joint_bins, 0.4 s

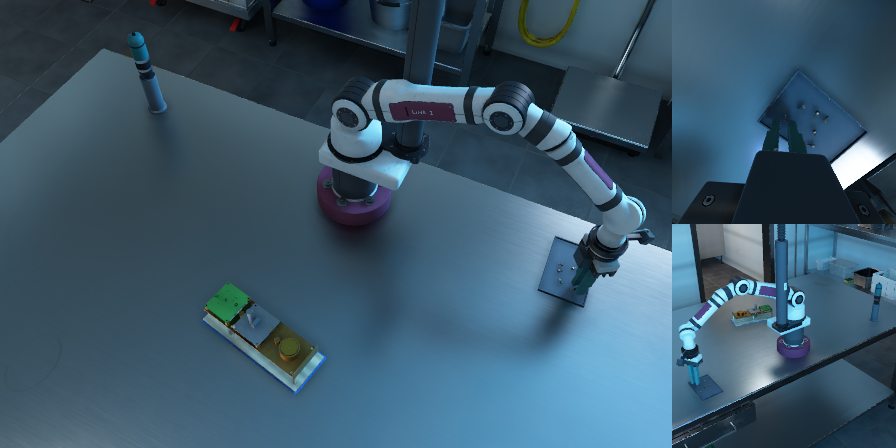R joints -88 61 65 -17 63 127, 23 522 22, 0 0 -100, -83 -56 0, 11. Camera 804 348 1128, -52 -25 -82, -44 90 0

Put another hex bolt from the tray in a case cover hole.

128 131 128 129 125 129 35
